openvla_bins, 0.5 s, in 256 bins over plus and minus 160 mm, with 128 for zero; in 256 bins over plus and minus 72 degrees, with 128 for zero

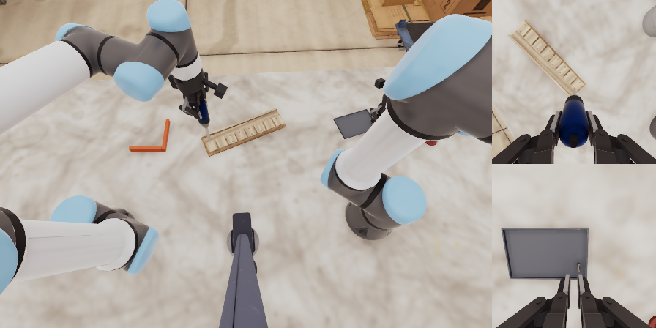R 489 -169 934, -2 41 91, 95 -28 15, 10. L -135 -166 737, 5 41 91, -34 86 -37, 36. Camera 841, 0 -41 -91

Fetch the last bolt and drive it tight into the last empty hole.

131 134 140 128 129 128 30 128 128 128 128 128 128 79
